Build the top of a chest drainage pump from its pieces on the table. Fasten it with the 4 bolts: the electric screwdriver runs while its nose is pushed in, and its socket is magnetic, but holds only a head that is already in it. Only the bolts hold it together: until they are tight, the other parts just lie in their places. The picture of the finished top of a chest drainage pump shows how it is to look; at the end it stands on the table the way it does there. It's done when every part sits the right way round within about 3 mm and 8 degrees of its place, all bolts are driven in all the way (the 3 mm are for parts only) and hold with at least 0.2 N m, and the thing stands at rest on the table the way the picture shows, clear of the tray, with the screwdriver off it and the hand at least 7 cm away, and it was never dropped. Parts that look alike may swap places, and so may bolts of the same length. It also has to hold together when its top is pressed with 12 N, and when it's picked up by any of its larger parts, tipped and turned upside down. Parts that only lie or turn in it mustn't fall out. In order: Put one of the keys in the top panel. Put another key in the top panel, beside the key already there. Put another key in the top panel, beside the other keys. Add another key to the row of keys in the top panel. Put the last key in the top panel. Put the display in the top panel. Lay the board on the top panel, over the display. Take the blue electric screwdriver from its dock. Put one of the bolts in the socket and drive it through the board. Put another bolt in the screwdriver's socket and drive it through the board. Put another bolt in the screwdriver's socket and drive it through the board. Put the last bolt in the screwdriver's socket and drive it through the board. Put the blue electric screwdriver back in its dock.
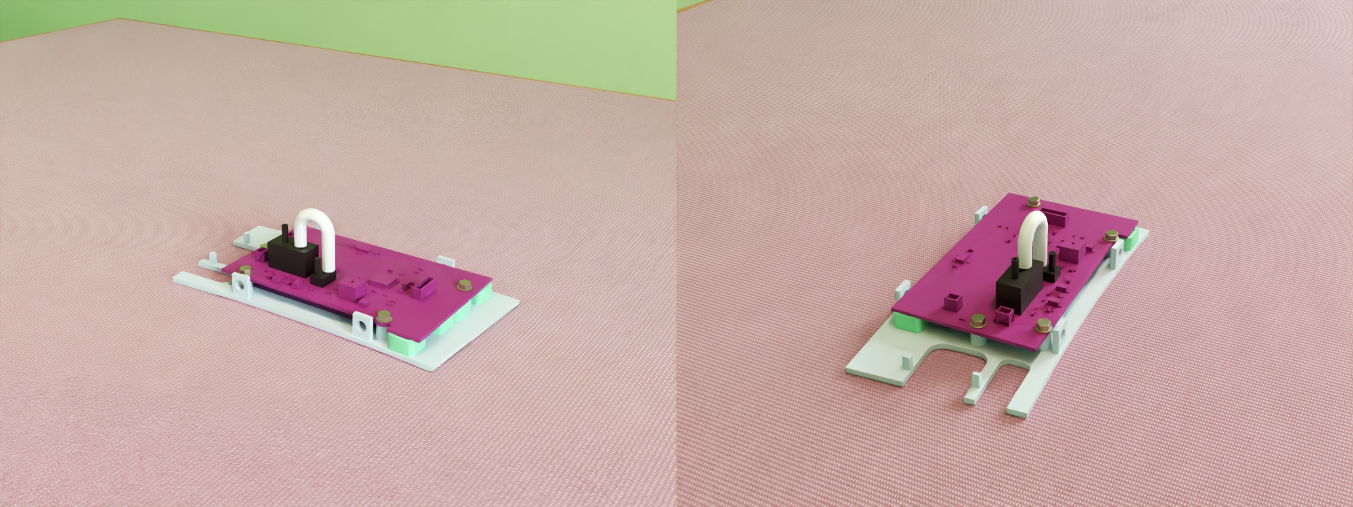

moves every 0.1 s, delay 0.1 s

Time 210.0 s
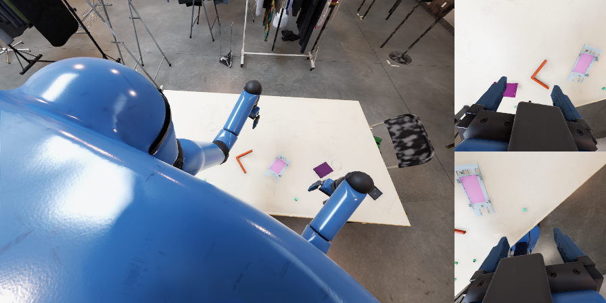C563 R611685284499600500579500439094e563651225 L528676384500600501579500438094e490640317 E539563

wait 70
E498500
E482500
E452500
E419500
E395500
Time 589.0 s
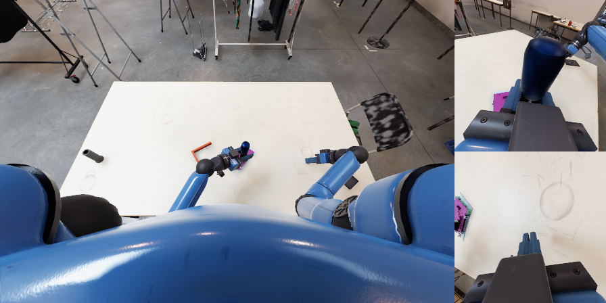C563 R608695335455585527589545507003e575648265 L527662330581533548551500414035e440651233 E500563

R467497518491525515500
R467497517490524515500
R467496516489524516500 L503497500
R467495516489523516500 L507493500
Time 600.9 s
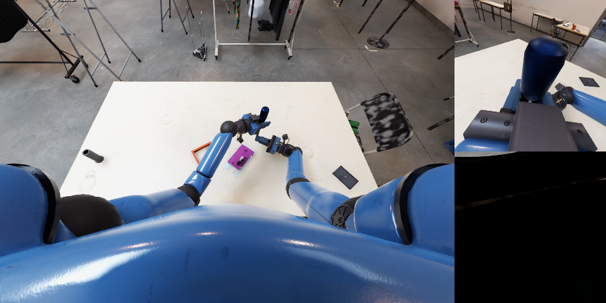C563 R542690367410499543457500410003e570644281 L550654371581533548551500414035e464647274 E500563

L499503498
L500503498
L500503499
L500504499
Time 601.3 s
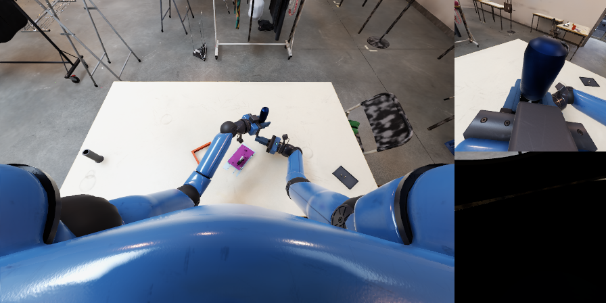C563 R542690367410500543457500410003e570644281 L550655371581533548551501414035e464647274 E500563

hold
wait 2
L500501499
L500500499
L500500499
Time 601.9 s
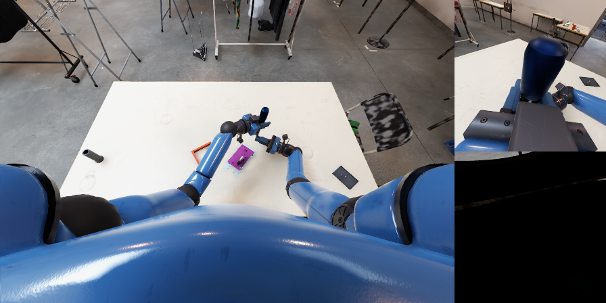C563 R542690367410500543457500410003e570644281 L550655371581533548551501414035e464647274 E500563

R500498500 L499500499
hold
hold
hold
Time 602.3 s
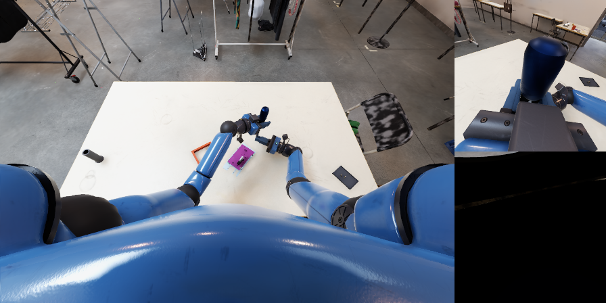C563 R542690368410499543457500410003e570644281 L550654371582532548551500414035e464647274 E500563

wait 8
L500500499
L500499499
L500498499
L500499500
hold
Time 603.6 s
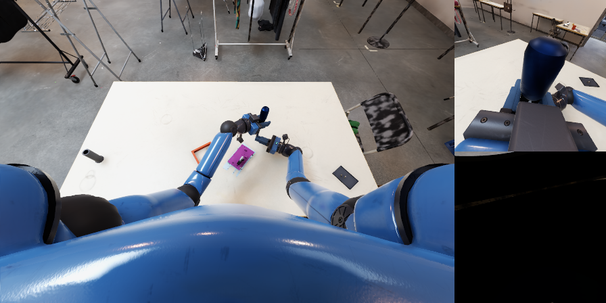C563 R542689368410499543457500410003e570644281 L550654371581533548550501414035e464646274 E500563

L499500499
hold
L499500498
L500500497
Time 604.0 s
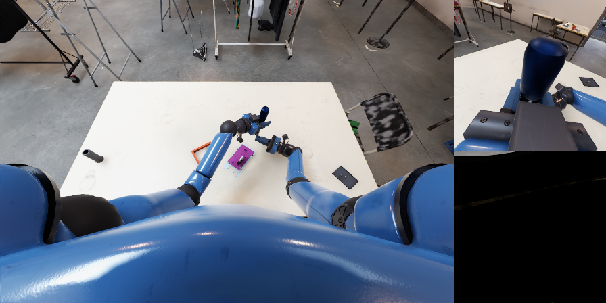C563 R542690368410499543457500410003e570644281 L550654371582532548550501414035e464647274 E500563

L501500498
hold
L501500500
L500500501
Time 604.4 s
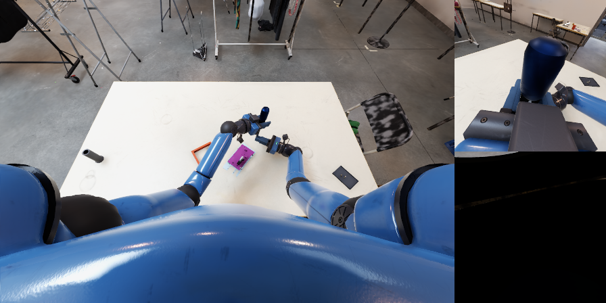C563 R543690367410499543457500410003e570644281 L550654371581533548550501414035e464647274 E500563

L498500501
R500498500500500500500
L498501499
L499501498
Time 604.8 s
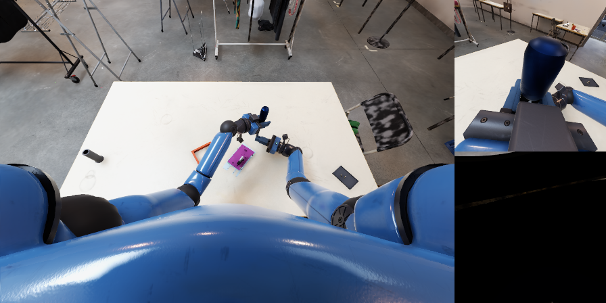C563 R543690368410500543457500410003e570644281 L550654371582532548550500414035e464647274 E500563

L500501498
hold
hold
L500501499
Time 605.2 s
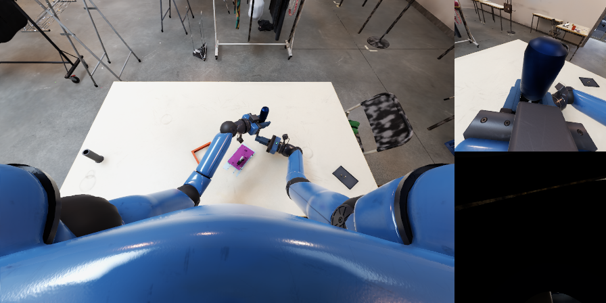C563 R543690368410500543457500410003e570644281 L550654371582532548550501414035e464647274 E500563

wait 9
L500497499
L499493500
L499491500
R500501499 L499489501
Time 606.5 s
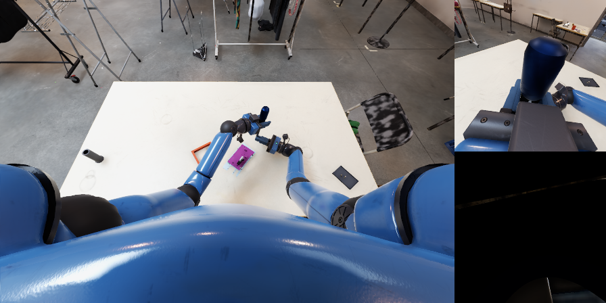C563 R543689368410499543457500410003e570644281 L550653371582532548550501414035e464647274 E500563

hold
hold
hold
hold
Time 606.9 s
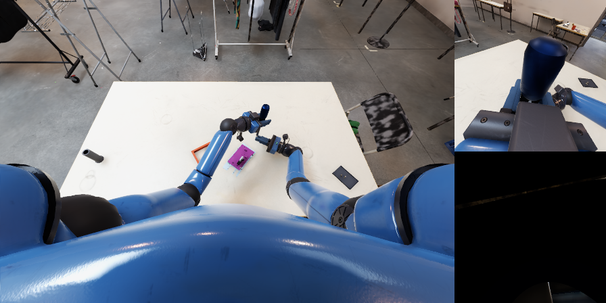C563 R543689368410499543457500410003e570644281 L550651371581533548550500414035e464646275 E500563

hold
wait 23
R500499500499500497500
R500500500496500492500
R501500499494500489500
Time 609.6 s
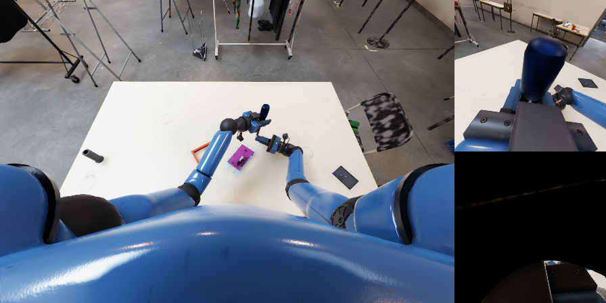C563 R543689368410506543457500410003e569646278 L550651371582533548550500414035e464646274 E500563

R502499499494500488500
R502499500496501491500
hold
R500500500500500499500
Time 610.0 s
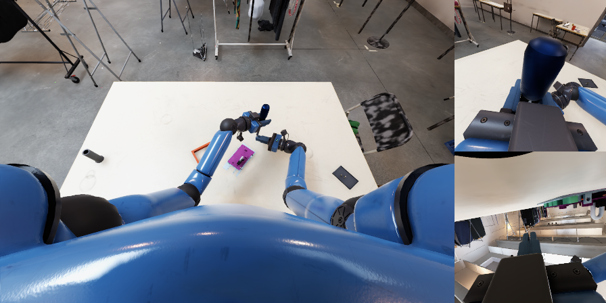C563 R543689368412520543456500410003e567648274 L550651371582533548550500414035e464646275 E500563

hold
hold
R500499499
hold
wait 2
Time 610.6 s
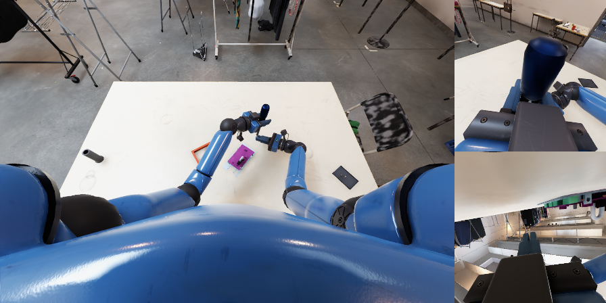C563 R543689368412520543456500410003e567648273 L550651371581533548550500414035e464646275 E500563

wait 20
L500500500
L501501501
L502503502
L502504502
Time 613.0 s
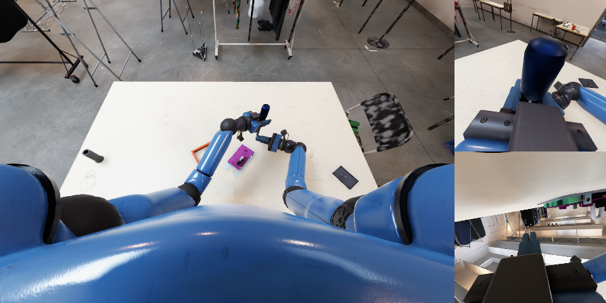C563 R543689368412520543456500410003e567648274 L551652372582533548550500414035e464646275 E500563

L500503501
L498502501
L497501499
L496500498
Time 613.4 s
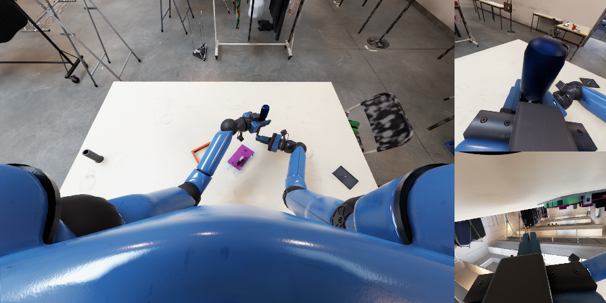C563 R543689368412520543456500410003e567648273 L550653372582533548550500414035e464646275 E500563

L497500497
L500500496
L502500497
L503500499
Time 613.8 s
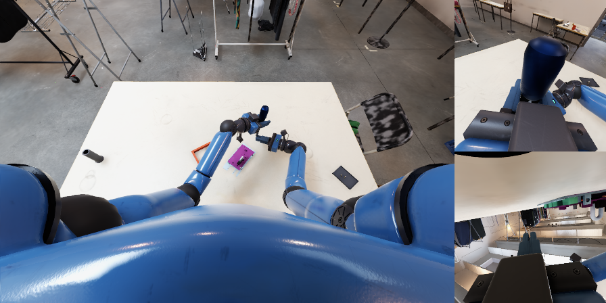C563 R543690367412520543456500410003e567648273 L550654371581533548550500414035e464646274 E500563

L503500501
L502498502499500500500
L500498502
L498498501
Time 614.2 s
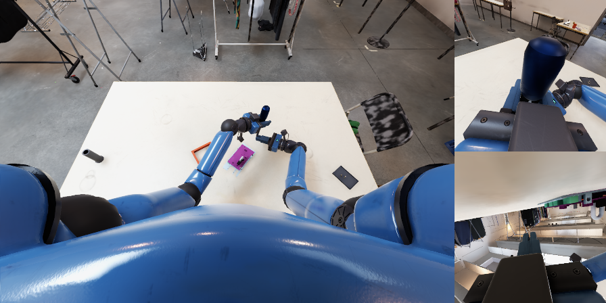C563 R544689368412520543456500410003e567648273 L551654372581534547550500414035e464646275 E500563

hold
L498498499
L498498498
L499498497
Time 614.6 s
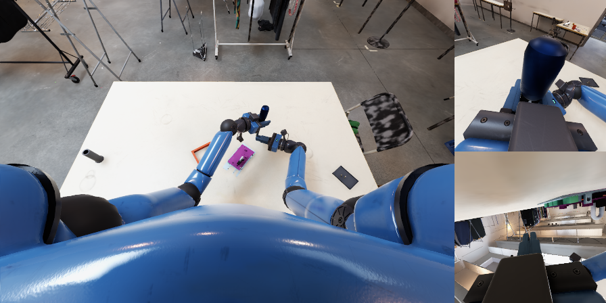C563 R543689368412520543456500410003e567648274 L550654372582533548551499414035e464646275 E500563

L501498498
hold
L501498500
L501498501
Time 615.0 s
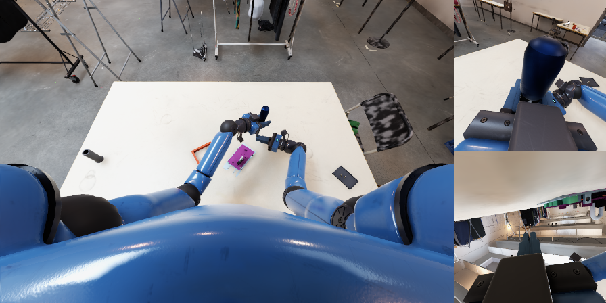C563 R543689368412520543456500410003e567648274 L550654372581533548550500414035e464646275 E500563

L500498501
L499498501
L498498500
L499498499
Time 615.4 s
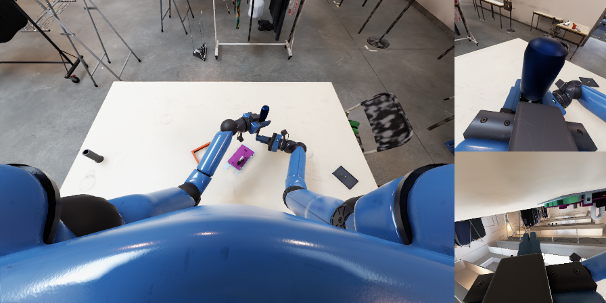C563 R543689368412520543456500410003e567648273 L550654372581534547550499414035e464646275 E500563

hold
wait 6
L500500499
L500502499
R499500500500500502500 L500503499
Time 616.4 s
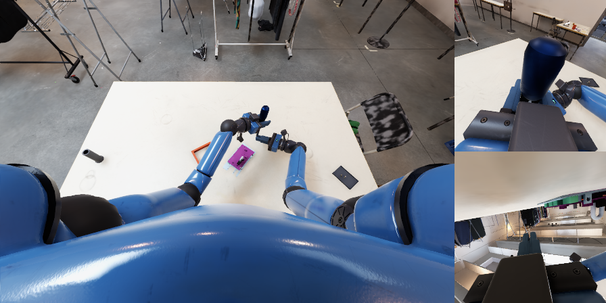C563 R543689368412520543456500410003e567648273 L550654372581533548551500414035e464646275 E500563

R499499500502500504500 L500504499
R499498500503499505500
R499497500504499507500 L501503499
R499497501504500508500
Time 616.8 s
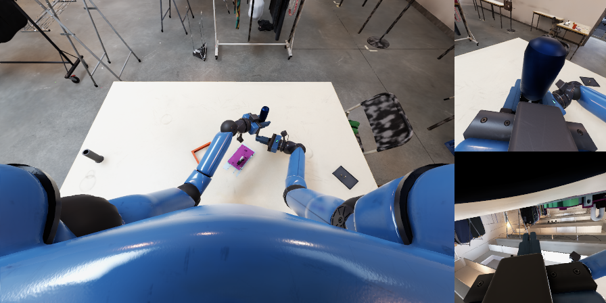C563 R543690368411514543457500410003e568647276 L550655372581534548551500414035e464646275 E500563

R499498501504500508500
R499497500505500508500
R499497499504500506500 L500503499
R499498500502500503500 L500503499
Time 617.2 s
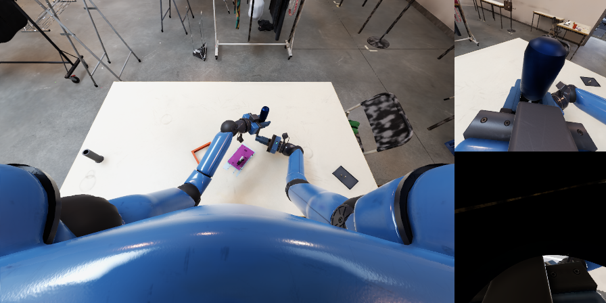C563 R543690368410501544456500410003e570644281 L550655372581534548551500414035e464646275 E500563

hold
hold
L501503499
hold
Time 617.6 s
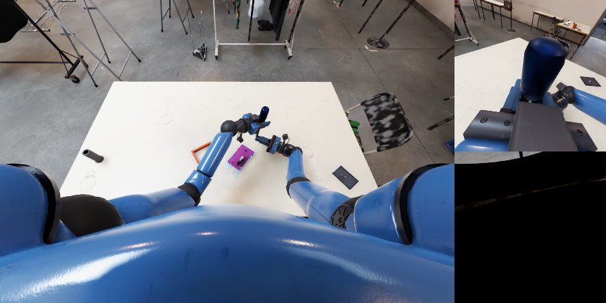C563 R543690368410500544456500410003e570644281 L550656372581534548551500414035e464646275 E500563

hold
L500500498
L500499498
hold
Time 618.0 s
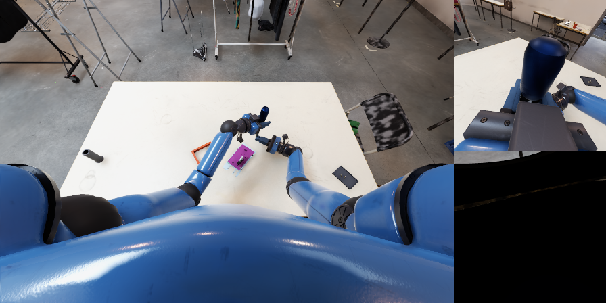C563 R543690368410500544456500410002e570644281 L550655372581534548551500414035e464646275 E500563

L500500499
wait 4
L501500499
hold
hold
hold
L500500499
hold
hold
hold
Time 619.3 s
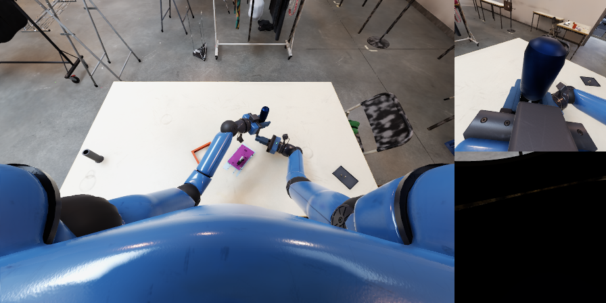C563 R543690368410500544456500410002e570644282 L550655372581534548551500414035e464646275 E500563

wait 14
R499498500500500500515
R499498500500500500514
hold
hold
hold
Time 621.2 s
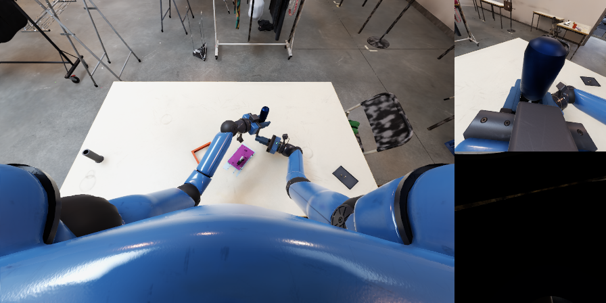C563 R543690368410500544456500410011e570644281 L550655372581534548550500414035e464646274 E500563

R500500499
hold
R503500497 L498495499
R507500496 L495494498501498500500
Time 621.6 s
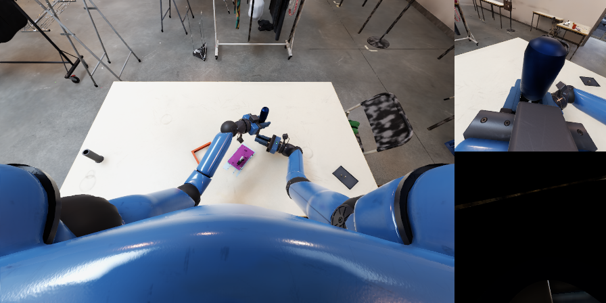C563 R543689368410500544456500410016e570644281 L550656371581533547550500414035e464646274 E500563

R510501492499499499500 L486499495500496500500
R511502489497498496495 L476505490500493500500
R502503485493496490500 L469513486500491500500
R490503482489493484500 L467518484500490500500
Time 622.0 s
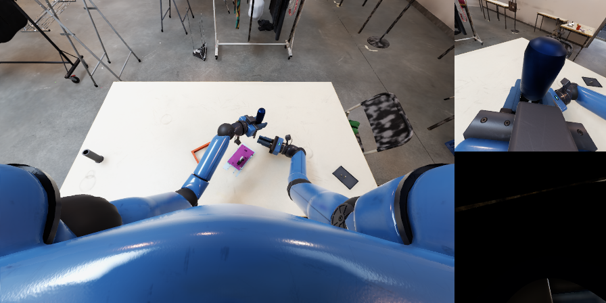C563 R547690364409506542458499409016e570646276 L542657368577534554557500418035e458650265 E500563

R482505481487495479504 L474519488500493500500
R478506481487498476500 L485517494501496500500
R477507482489502475500 L494512498
R479506484493505476500 L498508499500499500500
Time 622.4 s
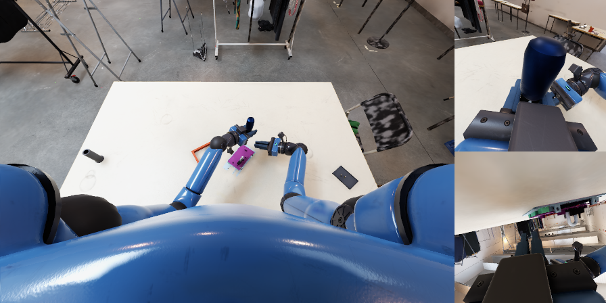C563 R539693356416543532462494408009e561651262 L533665364572533561565500424035e454652258 E500563

R484506488496506481500 L500504500
R489508492499506488500
R494508495500504494500
R498507498
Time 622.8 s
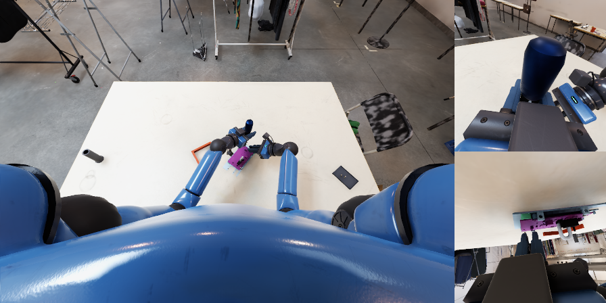C563 R532696351432565536454500411009e557652251 L533667364572533562565500424035e454652258 E500563

R500504500
hold
hold
R500500500
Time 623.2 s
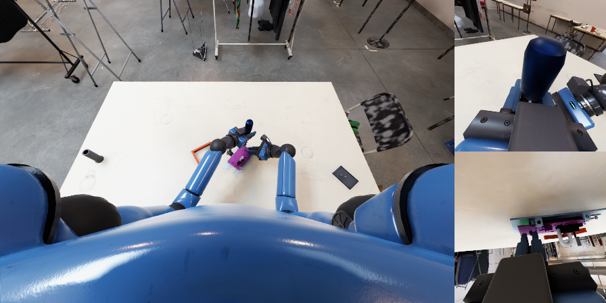C563 R532698351433565536453500412009e556652251 L533667364572533561565500424035e454652257 E500563

hold
R500499500
hold
hold
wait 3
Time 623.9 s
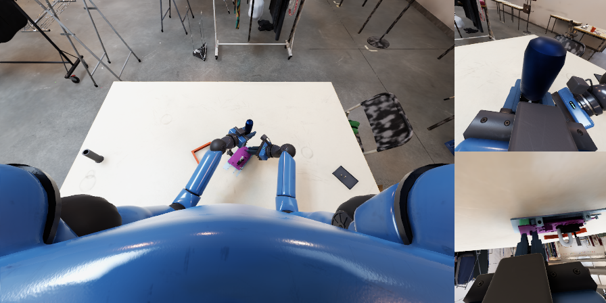C563 R532698351433565536453500412009e557652251 L533667364572533561565500424035e454652257 E500563

hold
hold
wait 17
R500502499 L500500500
R499505499 L500501500
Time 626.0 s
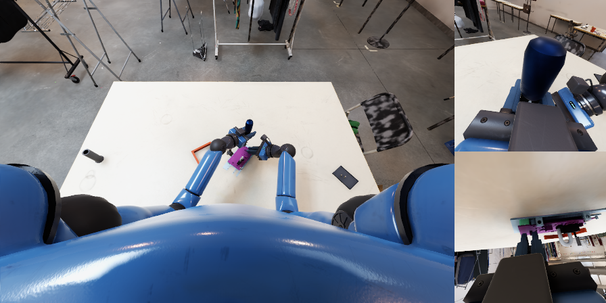C563 R532698351433565536453500412009e557652251 L533667364572533561565500424035e454652257 E500563

R499506499 L500501500
R499505499 L500502500
R499504499 L500502500
L500501500
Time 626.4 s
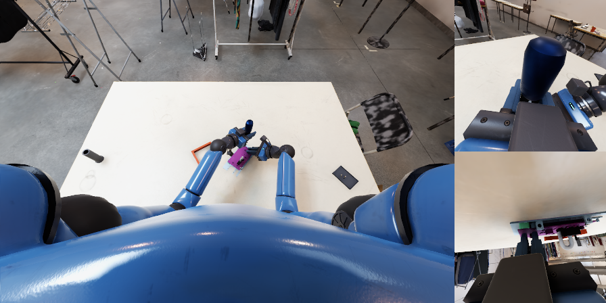C563 R532700351433565536453501412009e557652252 L533668364572533561565500424035e454652258 E500563

L500501501
L500500502
R499504499499500499500 L499499502
L498499500
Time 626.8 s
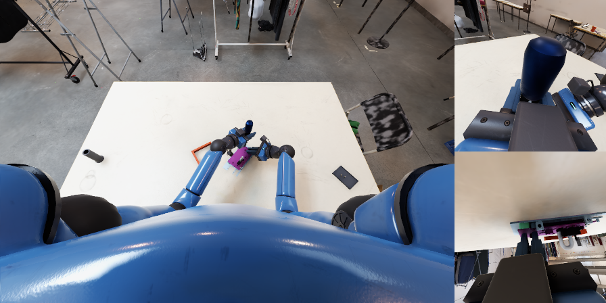C563 R532700351433564536453501412009e557652252 L533669365572533561565500424035e454651258 E500563

L498499499
L499499499
L501500499
L503500500
